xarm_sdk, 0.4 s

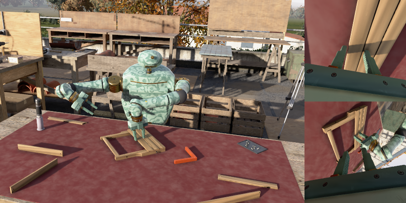R 499 -334 193, 4 83 -56, -50 50 70, 32. L 538 -54 38, -6 12 -99, -43 89 14, 43. Base. Camera 2118 -39 826, -94 3 -33, 2 100 3
right.set_servo_cartesian([499.2, -334.2, 193.0, 128.6, 25.7, -163.7])
right.set_gripper_position(245)
left.set_servo_cartesian([537.9, -54.2, 37.8, 172.0, -0.1, -154.2])
left.set_gripper_position(331)
base.move(0.0, 0.0, 0.0)

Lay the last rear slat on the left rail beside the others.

right.set_servo_cartesian([499.2, -334.2, 193.0, 128.5, 25.8, -163.8])
left.set_servo_cartesian([538.6, -54.1, 43.6, 172.0, -0.1, -154.1])
